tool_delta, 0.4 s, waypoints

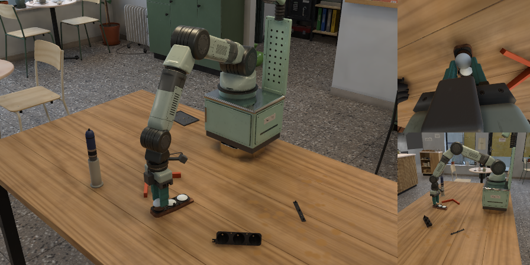R -139 833 1178, 1 100 0, -59 1 80, 36. Camera 883, -1 45 89, 100 1 0

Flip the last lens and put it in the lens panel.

R502501502500500500498
